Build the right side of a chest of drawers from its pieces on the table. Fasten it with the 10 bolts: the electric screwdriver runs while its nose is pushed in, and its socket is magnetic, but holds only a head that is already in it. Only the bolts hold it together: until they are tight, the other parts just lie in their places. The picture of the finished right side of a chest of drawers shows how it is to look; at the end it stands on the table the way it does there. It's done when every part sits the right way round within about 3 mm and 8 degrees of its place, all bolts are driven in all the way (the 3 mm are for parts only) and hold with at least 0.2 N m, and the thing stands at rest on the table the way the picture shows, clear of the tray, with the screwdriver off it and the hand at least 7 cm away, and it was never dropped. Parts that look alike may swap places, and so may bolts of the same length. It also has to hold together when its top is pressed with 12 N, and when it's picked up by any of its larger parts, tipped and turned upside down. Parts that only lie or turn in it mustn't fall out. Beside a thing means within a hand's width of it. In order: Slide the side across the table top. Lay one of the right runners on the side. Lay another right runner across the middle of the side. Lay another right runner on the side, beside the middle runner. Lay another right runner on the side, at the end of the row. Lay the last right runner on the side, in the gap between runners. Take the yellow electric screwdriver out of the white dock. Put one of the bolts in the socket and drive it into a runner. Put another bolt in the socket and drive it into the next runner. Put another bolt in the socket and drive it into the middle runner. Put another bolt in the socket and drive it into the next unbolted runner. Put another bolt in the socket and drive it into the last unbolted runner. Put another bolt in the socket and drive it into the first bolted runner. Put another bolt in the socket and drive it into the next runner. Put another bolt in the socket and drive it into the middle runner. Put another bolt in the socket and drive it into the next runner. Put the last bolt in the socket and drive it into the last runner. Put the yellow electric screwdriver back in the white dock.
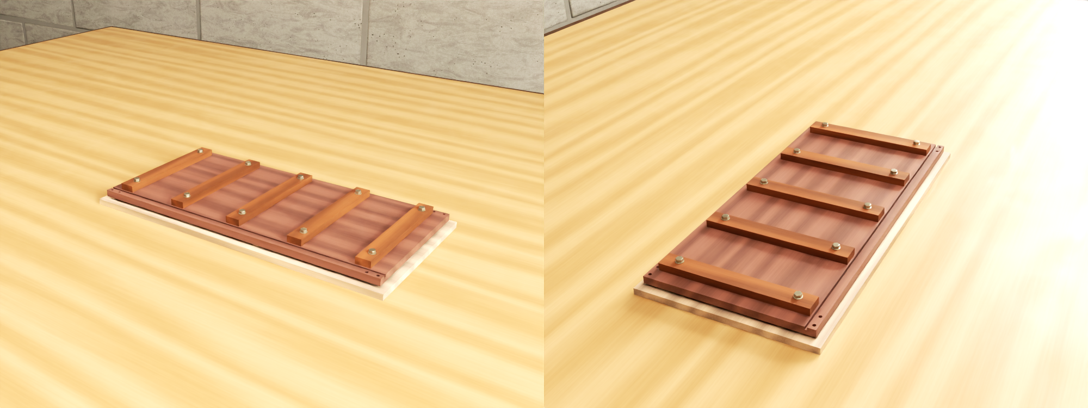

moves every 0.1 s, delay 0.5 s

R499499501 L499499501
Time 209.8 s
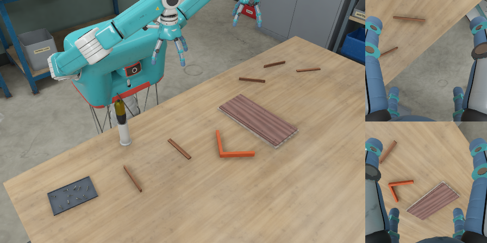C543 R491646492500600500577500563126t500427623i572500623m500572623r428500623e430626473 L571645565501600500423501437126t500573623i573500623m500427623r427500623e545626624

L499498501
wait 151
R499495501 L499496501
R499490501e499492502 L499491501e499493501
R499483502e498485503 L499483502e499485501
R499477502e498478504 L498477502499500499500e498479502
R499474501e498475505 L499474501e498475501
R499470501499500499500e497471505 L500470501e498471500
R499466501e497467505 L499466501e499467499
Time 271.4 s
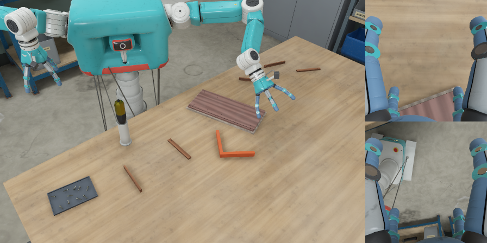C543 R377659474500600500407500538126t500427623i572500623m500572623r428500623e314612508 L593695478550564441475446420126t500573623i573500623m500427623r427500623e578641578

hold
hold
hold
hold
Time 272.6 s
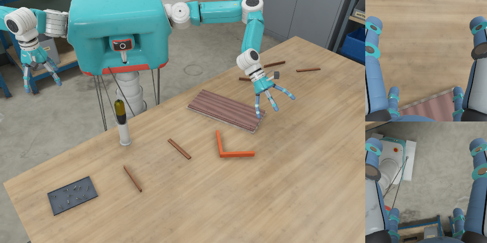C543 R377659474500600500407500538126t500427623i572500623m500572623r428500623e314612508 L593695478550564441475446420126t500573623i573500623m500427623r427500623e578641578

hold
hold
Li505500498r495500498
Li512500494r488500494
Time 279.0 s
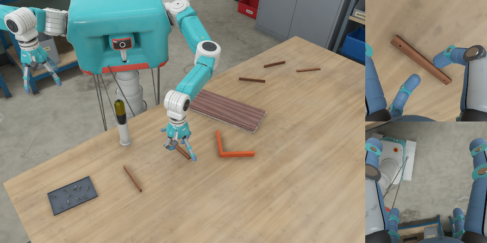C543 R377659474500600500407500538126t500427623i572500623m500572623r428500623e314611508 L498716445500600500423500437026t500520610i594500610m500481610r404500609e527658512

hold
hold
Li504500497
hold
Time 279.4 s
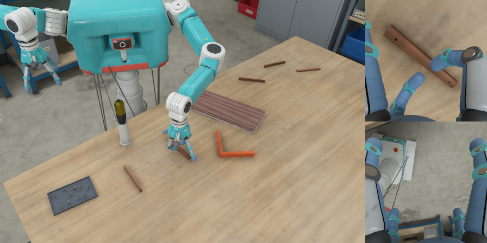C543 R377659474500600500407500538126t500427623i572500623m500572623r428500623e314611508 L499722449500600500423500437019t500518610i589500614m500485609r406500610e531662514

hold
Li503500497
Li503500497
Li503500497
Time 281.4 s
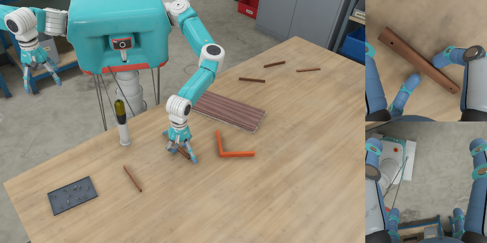C543 R377659474500600500407500538126t500427623i572500623m500572623r428500623e314611508 L499725449500600500423500437026t500520611i593500611m500480611r404500608e531663514

L500498501
hold
hold
hold
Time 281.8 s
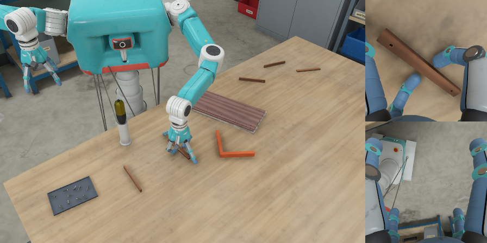C543 R377659474500600500407500538126t500427623i572500623m500572623r428500623e314611508 L499725449500600500423500437026t500520611i593500611m500481611r404500608e530663514

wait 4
L499499500
L499500500t500498500i503500497m500502500
Lt500495500m500505500
hold
L500500501t500496500m500505500
Lt500496500m500505500
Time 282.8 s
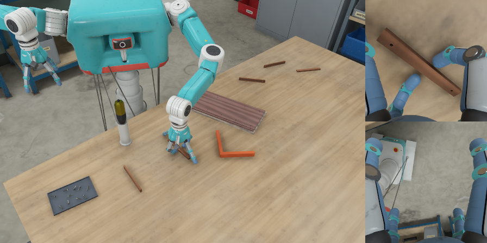C543 R377659474500600500407500538126t500427623i572500623m500572623r428500623e314611508 L499725449500600500423500437026t500520611i593500611m500480611r404500608e531663514

Lt500496500m500505500
Lt500501500m500501500
Lt500499499i502500498m500504498r502500502
Lt500498498i499500501m500504497r504500503
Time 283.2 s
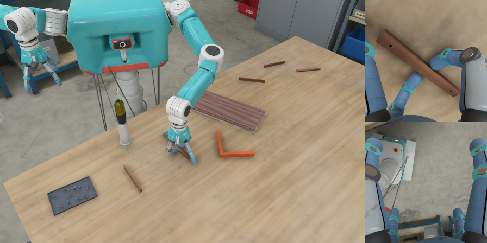C543 R377659474500600500407500538126t500427623i572500623m500572623r428500623e314611508 L499725449500600500423500437018t500515611i593500611m500484611r404500608e530663514

Li497500502m500504498r505500504
Li497500503r505500504
Li496500503r505500504
Li495500504
Lr505500504
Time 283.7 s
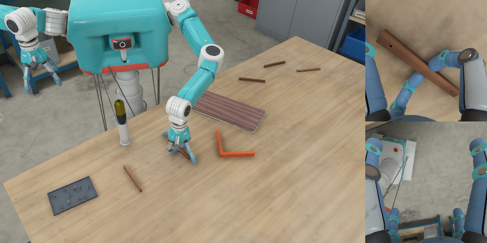C543 R377659474500600500407500538126t500427623i572500623m500572623r428500623e314611508 L499726449500600500423500437013t500513610i593500611m500487610r404500609e530664514

hold
Lr505500504
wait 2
L500498501
L500497501
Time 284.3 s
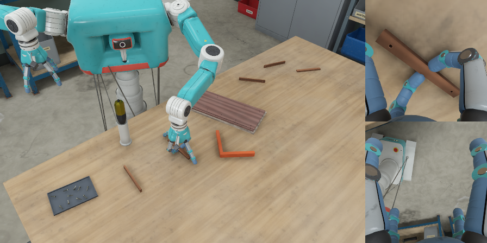C543 R377659474500600500407500538126t500427623i572500623m500572623r428500623e314611508 L499726449500600500423500437012t500513610i592500612m500488610r407500611e530664514

L501491501r505500504
L501482501500501500500r505500504
L506475503500503500500r506500504
L515472507500507500500r505500503
L525474512500513500500
L534478516500518500500r504500502
L541482520500522500500
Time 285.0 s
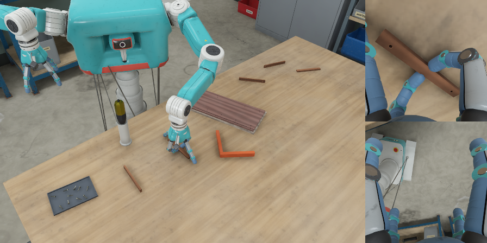C543 R377659474500600500407500538126t500427623i572500623m500572623r428500623e314611508 L499724449500600500423500437012t500513610i590500614m500488610r410500613e531663514

L543484521500523500500
L544485521501524500500
L544486520501524500500r501500501
L544488520500524500500
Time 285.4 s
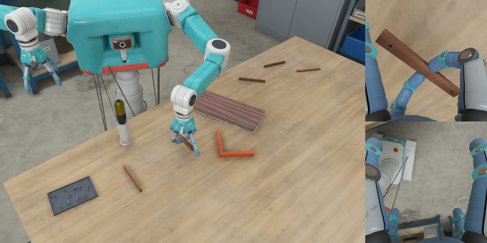C543 R377659474500600500407500538126t500427623i572500623m500572623r428500623e314611508 L505714451500600500416500445012t500513610i588500616m500488610r416500617e538657516

L543491521500524500500
L542494521501524500500
L543498521501524500500
L545503521500524500500
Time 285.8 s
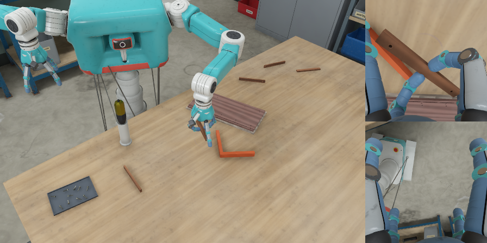C543 R377659474500600500407500538126t500427623i572500623m500572623r428500623e314611508 L523708460500600500403500476012t500513610i588500616m500488610r418500619e552653526

L546508522500524500500
L545509522500524500500
L544508521500524500500
L543507520500523500500
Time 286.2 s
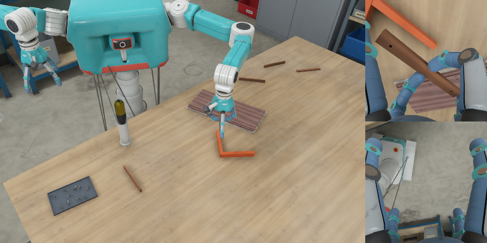C543 R377659474500600500407500538126t500427623i572500623m500572623r428500623e314611508 L539704467500600500400500507012t500513610i588500616m500488610r419500619e563650538

L540509519500522500500
L533510516500519500500
L524510512500514500500
L514509507500508499500
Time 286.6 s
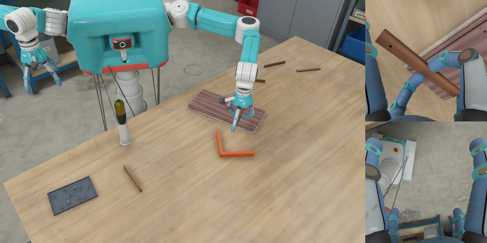C543 R377659474500600500407500538126t500427623i572500623m500572623r428500623e314611508 L561708477501600500411500545012t500513610i588500616m500488610r419500619e570649549

L506507504
L502504501500501500500
hold
hold
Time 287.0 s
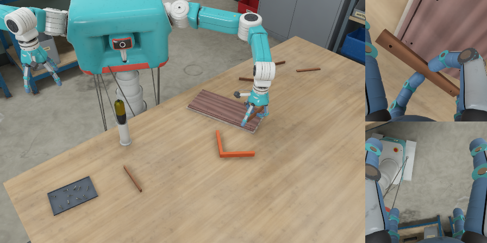C543 R377659474500600500407500538126t500427623i572500623m500572623r428500623e314611508 L578712485500600500430500571012t500513610i588500616m500488610r419500619e574650557

L499498501
hold
hold
hold
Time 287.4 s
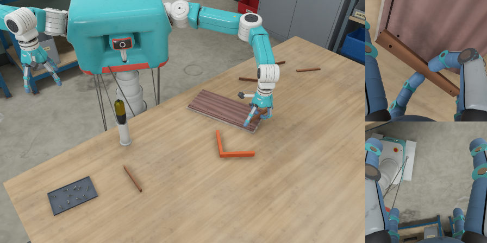C543 R377659474500600500407500538126t500427623i572500623m500572623r428500623e314611508 L582716487501600500435500576012t500513610i588500616m500488610r419500619e574651558

hold
hold
hold
hold
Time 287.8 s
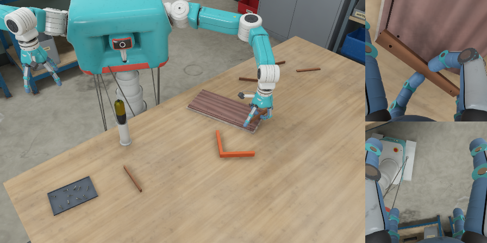C543 R377659474500600500407500538126t500427623i572500623m500572623r428500623e314611508 L582716487501600500435500576012t500513610i588500616m500488610r419500619e574651558

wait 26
L498498501500499500500
L496498501500498500500
L492498500500497500500
L489497499500495500500
L486497499500494500500
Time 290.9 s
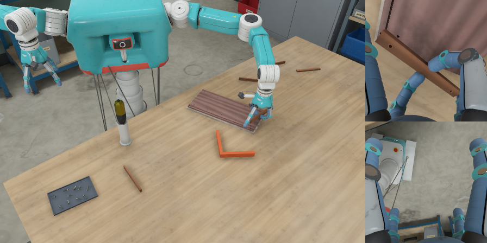C543 R377659474500600500407500538126t500427623i572500623m500572623r428500623e314611508 L582716487501600500435500576012t500513610i588500616m500488610r419500619e574651558

L486498499499494500500
L489498499499495500500
L494497500500496500500
L496497500
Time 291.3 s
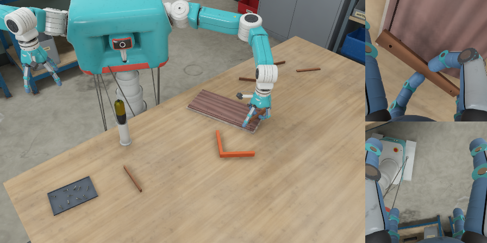C543 R377659474500600500407500538126t500427623i572500623m500572623r428500623e314611508 L580716487501600500433500574012t500513610i588500616m500488610r419500619e574651558

hold
hold
hold
hold
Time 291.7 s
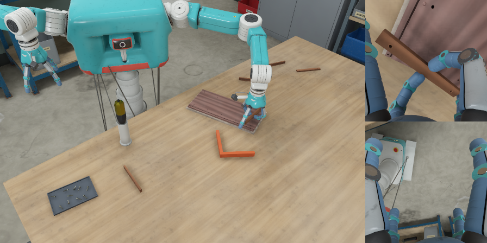C543 R377659474500600500407500538126t500427623i572500623m500572623r428500623e314611508 L575716486501600500427501568012t500513610i588500616m500488610r419500619e574651558

hold
hold
hold
hold
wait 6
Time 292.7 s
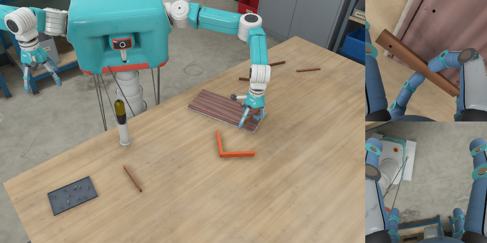C543 R377659474500600500407500538126t500427623i572500623m500572623r428500623e314611508 L574716486501600500426500567012t500513610i588500616m500488610r419500619e574651558

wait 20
L500499501500501500500
L498501503500504500500
L496504505500507500500
L495507507500510500500
L495509507500510500500
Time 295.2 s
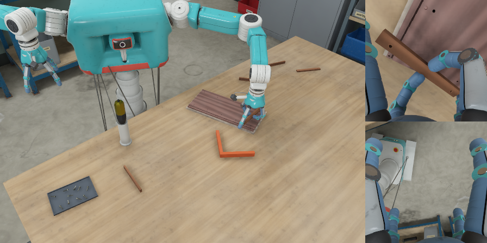C543 R377659474500600500407500538126t500427623i572500623m500572623r428500623e314611508 L574716486501600500426500567012t500513610i588500616m500488610r419500619e574651558

L497508504500507500500
L498505502
hold
hold
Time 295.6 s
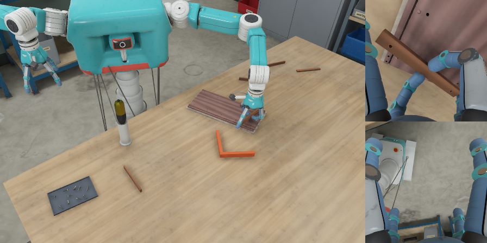C543 R377659474500600500407500538126t500427623i572500623m500572623r428500623e314611508 L573717487501600500431500573012t500513610i588500616m500488610r419500619e574651558

hold
hold
hold
L501500501499500501500
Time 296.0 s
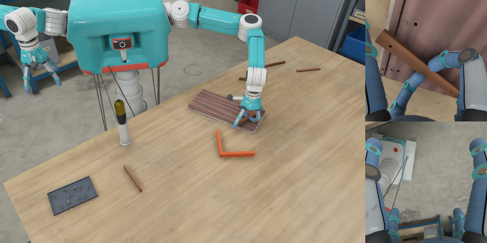C543 R377659474500600500407500538126t500427623i572500623m500572623r428500623e314611508 L572720488501600500438500578012t500513610i588500616m500488610r417500618e574652559

hold
hold
hold
hold
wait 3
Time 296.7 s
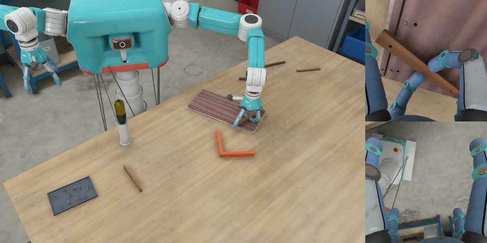C543 R377659474500600500407500538126t500427623i572500623m500572623r428500623e314611508 L572721488501600500438501578012t500513610i588500616m500488610r417500618e574652559

hold
hold
hold
L501502501
hold
L500503501
L500504500
hold
L501503501
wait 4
